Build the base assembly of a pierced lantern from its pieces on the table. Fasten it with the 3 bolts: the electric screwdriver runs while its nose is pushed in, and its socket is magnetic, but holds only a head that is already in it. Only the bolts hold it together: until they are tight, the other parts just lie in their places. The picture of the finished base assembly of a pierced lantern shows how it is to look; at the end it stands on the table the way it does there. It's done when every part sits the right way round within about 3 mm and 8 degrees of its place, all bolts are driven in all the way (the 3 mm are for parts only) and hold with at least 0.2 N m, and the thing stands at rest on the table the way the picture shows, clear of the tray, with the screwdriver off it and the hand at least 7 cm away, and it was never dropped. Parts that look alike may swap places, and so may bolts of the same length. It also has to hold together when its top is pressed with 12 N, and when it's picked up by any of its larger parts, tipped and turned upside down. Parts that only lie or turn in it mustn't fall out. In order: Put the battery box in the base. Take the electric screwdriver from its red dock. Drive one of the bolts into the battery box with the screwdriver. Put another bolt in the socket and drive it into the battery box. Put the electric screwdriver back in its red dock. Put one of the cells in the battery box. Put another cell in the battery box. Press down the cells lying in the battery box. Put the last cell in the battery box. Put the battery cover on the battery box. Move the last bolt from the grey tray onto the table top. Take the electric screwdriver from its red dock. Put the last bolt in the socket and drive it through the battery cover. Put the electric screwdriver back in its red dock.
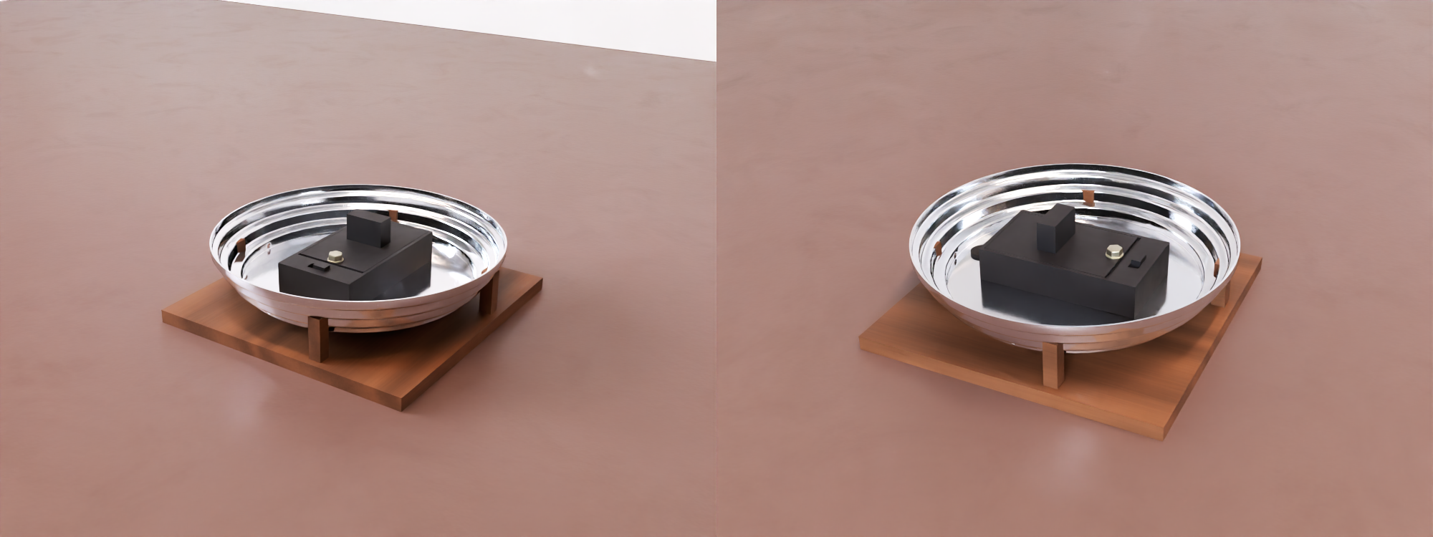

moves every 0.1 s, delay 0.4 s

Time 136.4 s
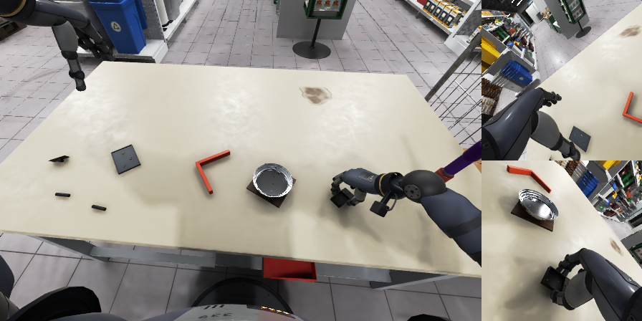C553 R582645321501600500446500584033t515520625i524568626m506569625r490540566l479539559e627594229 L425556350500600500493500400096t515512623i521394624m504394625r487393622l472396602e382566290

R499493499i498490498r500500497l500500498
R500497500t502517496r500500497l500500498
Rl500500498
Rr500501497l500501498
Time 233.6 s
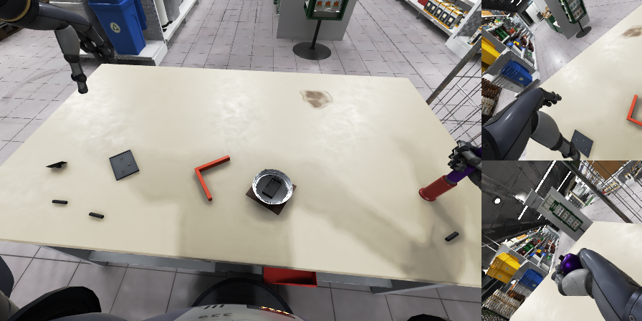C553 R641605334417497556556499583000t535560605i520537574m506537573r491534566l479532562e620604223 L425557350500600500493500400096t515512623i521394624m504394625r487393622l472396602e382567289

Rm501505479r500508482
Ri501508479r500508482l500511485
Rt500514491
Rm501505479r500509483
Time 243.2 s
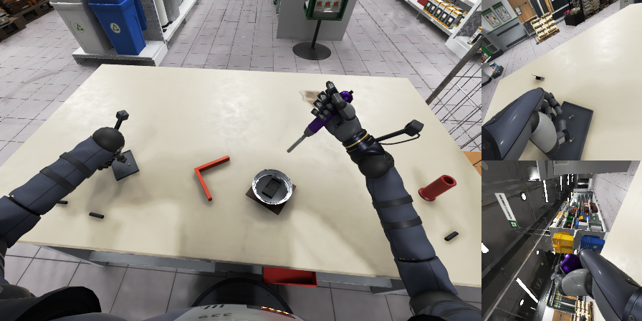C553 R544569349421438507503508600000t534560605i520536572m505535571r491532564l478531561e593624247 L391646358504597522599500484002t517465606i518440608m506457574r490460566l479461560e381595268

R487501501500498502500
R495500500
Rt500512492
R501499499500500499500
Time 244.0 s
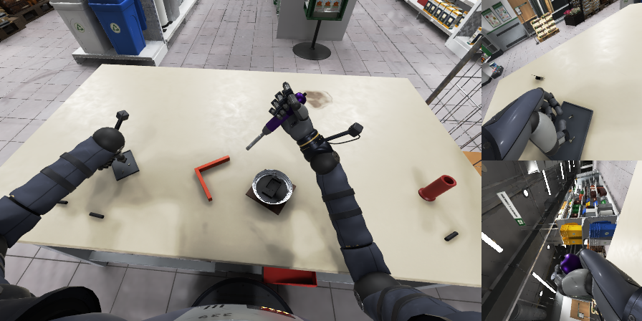C553 R523572352430428498492505600000t535560605i520536572m505535571r491532564l478531561e574629254 L391646358504597522599500484002t517465606i518440608m506457574r490460566l479461560e381595269

hold
Ri502508479
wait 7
Rl499510488
Rr499511488
hold
hold
hold
Rl500511488
hold
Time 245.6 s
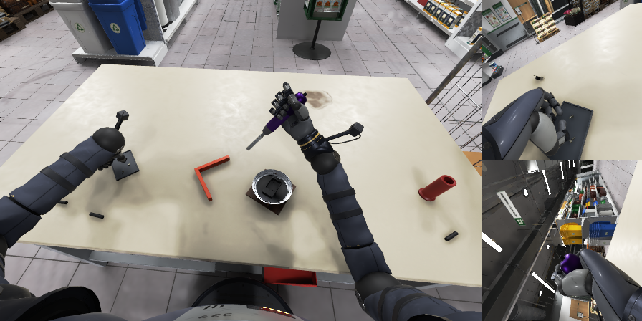C553 R523572352430429498492505600000t534560605i520536572m505535571r491532564l478531561e574629254 L391646358504597522599500484002t517465606i518440608m506457574r490460566l479461560e381595269

Ri501509479
hold
Rl500509489
hold
hold
hold
hold
hold
hold
hold
hold
hold
hold
Rl499509489
hold
Rt500512493
hold
hold
Rt500512492l501509489
Rl500509489
hold
Rl500509489
hold
hold
Rr500511487
hold
hold
hold
hold
Ri502508480
Rt500511493l501509489
hold
hold
hold
Rt499511494l500509489
hold
hold
hold
Rr499511488
hold
hold
hold
Rm500506479
hold
hold
Ri501509480
hold
hold
hold
Rm501506479
hold
hold
Rt500512493
Rl499509489
hold
hold
hold
hold
hold
Rl500509489
Rt500512492
hold
hold
hold
Rm501506480
Rl501509489
Rt499512493
hold
Rr499510487
Rl499511488
hold
hold
hold
hold
hold
hold
hold
hold
hold
Ri502508480
hold
hold
hold
Rl499511489
hold
Rr500511488
Rt500512493
hold
hold
hold
Rl499511488
hold
Rr499511488
hold
hold
hold
hold
hold
hold
hold
Ri501509480
hold
Rt499512492
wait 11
Rt500511494
hold
L500500500
L499501502500502500500
L499503505500503499500
L499505506500503499500
Rm500506480 L499506506500503500500
L500507505500503500500
L500507504500503500500
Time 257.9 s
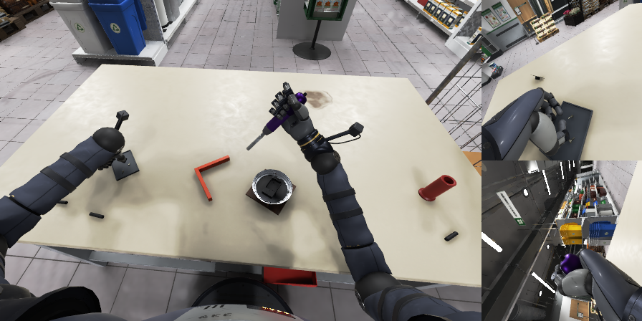C553 R523572352430429498492505600000t534560605i520536572m506535571r491532564l478531561e574629254 L391647358504597522598500482002t517465606i518440608m506457574r490460566l479461560e381595269

L500505503500502500500
L500503502
Rm501506480
Rt500512492
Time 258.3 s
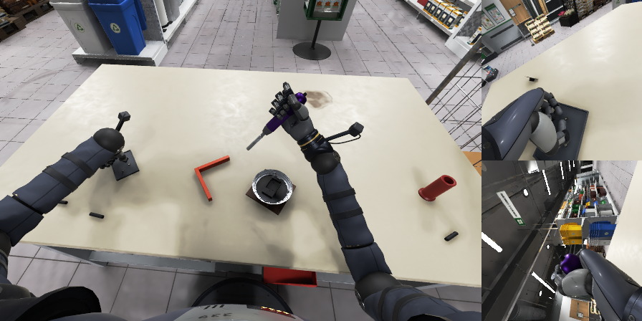C553 R523572352430429498492505600000t534560605i520536572m505535571r491532564l478531561e574629254 L391650361506597522597499477002t517465606i518440608m506457574r490460566l479461560e382596269

Rr499511487
L500500499
Ri502508480
hold
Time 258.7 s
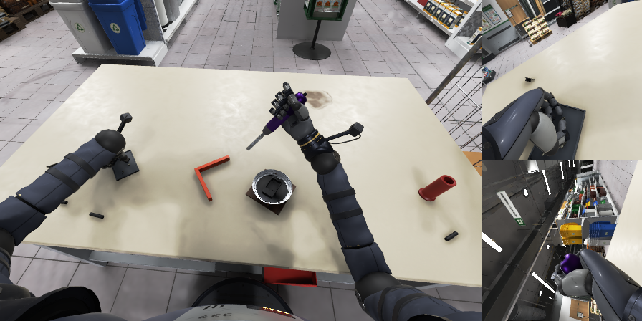C553 R523572352430429498492505600000t534560605i520536572m505535571r491532564l478531561e574629254 L390651362506597522597499476002t517465606i518440608m506457574r490460566l479461560e383597270

hold
L500500500
L500503500
L500504500
Rt499511494 L500504499
hold
Lt500501501
hold
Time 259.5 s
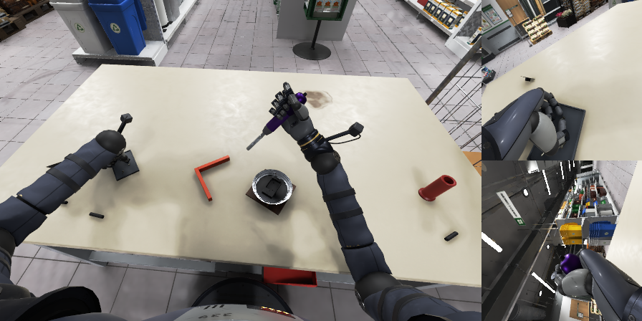C553 R523572352430429498492505600000t535560605i520536572m505535571r491532564l478531561e574629254 L390651362506597522597499476001t517465606i518440607m506457574r490460566l479461560e383597270

Li500500501
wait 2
Li499500501
Le507512496
Rt500512493 Lt499501502
hold
Rl500511487 Lt500499500i500501500
L500505499t500497499i500503499m500500498r500499498l500499498
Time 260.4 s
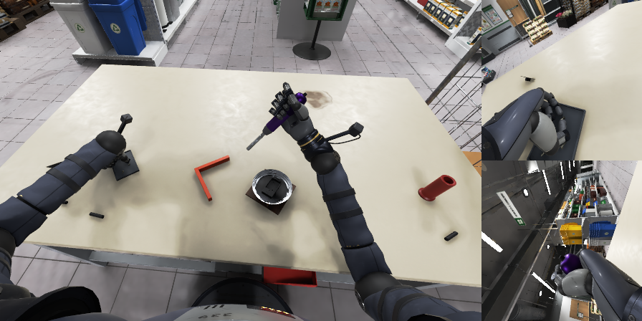C553 R523572352430429498492505600000t534560605i520536572m505535571r491532564l478531561e574629254 L390651362506597522597499476001t518466606i518441608m506457574r490460566l479461560e384599269

Rt499512492 Lt500497498m500500497r500500497l501500497
Ri501509480 L500505499i500503499m500500497l501500497
Rl499511488 L500505499m500500497r500500497l501499498
Lt500499500m500500497r500500497l500500498
Rr500511488 Lm500500497r500500497l500500498
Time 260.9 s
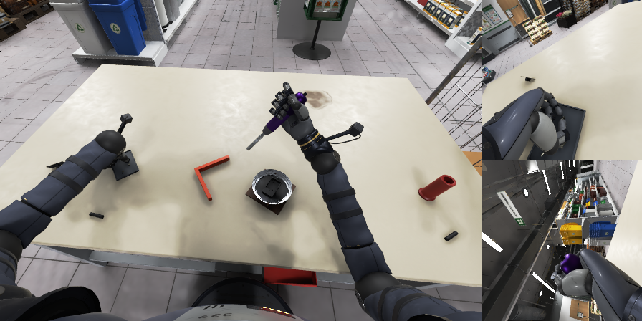C553 R523572352430429498492505600000t535560606i520536572m505535571r491532564l478531561e574629255 L390651362506597522597499476000t518464605i518442607m506457573r490460565l478461559e384600269

Li500501501m500500497r500500497l500500498
Lt500499501m500500497l500499498
Lm500499498r500499498
Lt500499500i500501500m500499498l500499499
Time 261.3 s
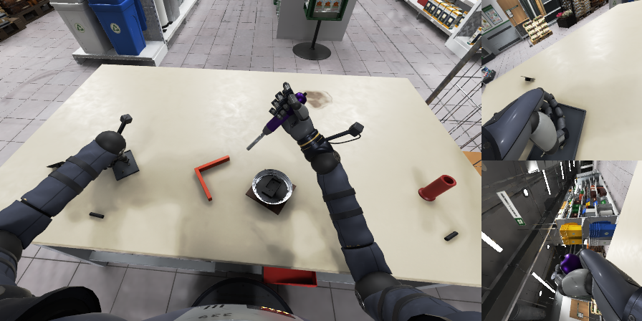C553 R523572352430429498492505600000t534560605i520536572m505535571r491532564l478531561e574629255 L390652362506597522597500476000t518462604i519444606m506457569r490460562l479460556e384600269

Lt500499500l500499499
Lm500499499r499499499
Rt500511494 Li500501501
Lr499499499
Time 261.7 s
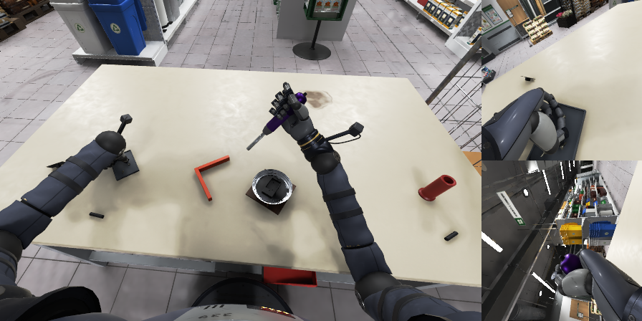C553 R523572352430429498492505600000t534560605i520536572m505535571r491532564l478531561e574629255 L390652362506597522597499476000t518461604i519446606m506456565r490459559l479460553e384600269

Rr499511488
Rl499511489 Lt500499500
L501503500t500498500
hold
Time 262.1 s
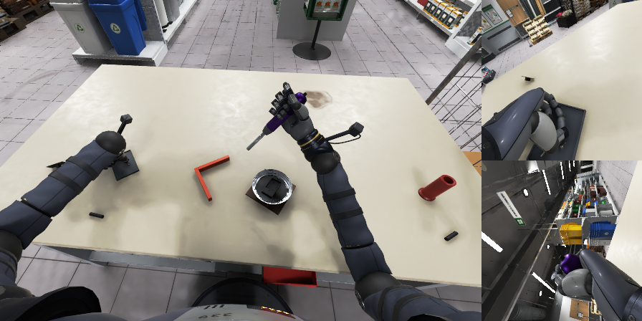C553 R523572352430429498492505600000t534560605i520536572m505535571r491532564l478531561e574629255 L390652362506597522597499476000t518460604i519446605m506455564r490459558l478459552e384600269

Li500501500
L502502499
L502501499
Rt500512492 L501498500i500502500
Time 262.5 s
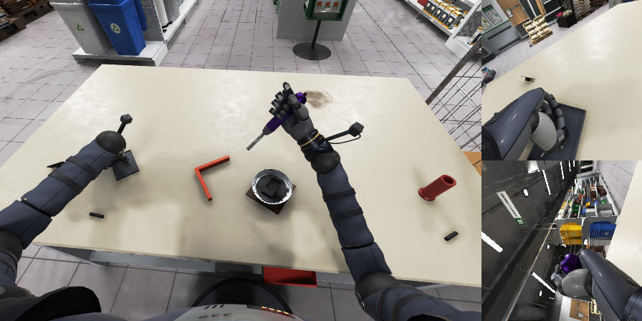C553 R523572352430429498492505600000t534560605i520536572m505535571r491532564l478531561e574629255 L390652362506597522597499476000t518460604i519446606m506455564r489458558l478459552e384600269

L501495500
L500493500
L500493500t500498499i500502499
L500494500
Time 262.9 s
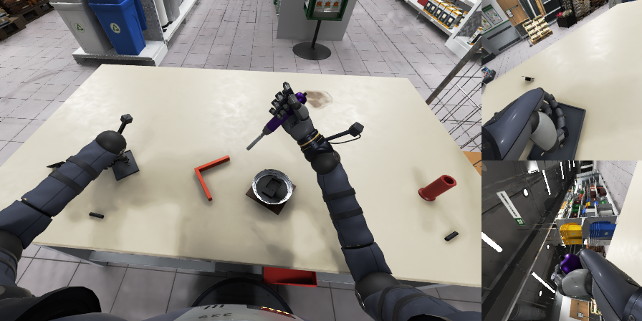C553 R523572352430429498492505600000t534560605i520536572m505535571r491532564l478531561e574629254 L391651362506597522597499476000t518460605i519446606m506455564r489458558l478459552e385600269

Ri502509480
hold
Rt499511493
hold
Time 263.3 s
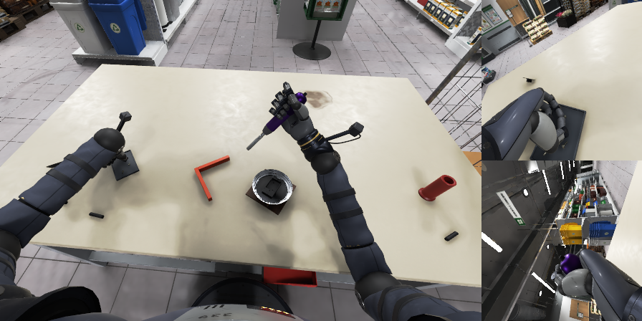C553 R523572352430429498492505600000t535560605i520536572m505535571r491532564l478531561e574629254 L391649362506597522597499476000t518460605i519447607m506455564r489458558l478459552e384599269

hold
Rt499511494
hold
L501500499
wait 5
Lt500498500
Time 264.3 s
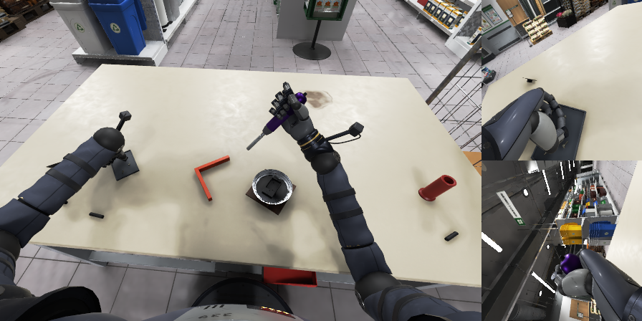C553 R523572352430429498492505600000t534560605i520536572m505535571r491532564l478531561e574629254 L391649362506597522597499476000t518460605i519447607m506455564r489458557l478459552e384599269

hold
Rt500512493l500511488 Li500503499
Lt500498499
Li501503498
Lt500497499i501503498
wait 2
